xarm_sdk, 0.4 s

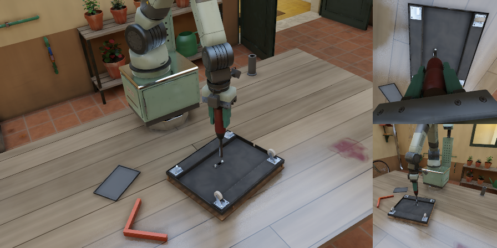R 402 24 202, 0 0 -100, 87 50 0, 35. Camera 1191 -469 869, -73 35 -58, 48 87 -9
arm.set_servo_cartesian([401.5, 24.1, 201.9, -180.0, 0.2, 120.1])
arm.set_gripper_position(320)

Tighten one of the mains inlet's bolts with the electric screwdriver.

arm.set_servo_cartesian([399.3, 25.7, 188.0, -179.9, 0.1, 120.0])
arm.set_gripper_position(3)
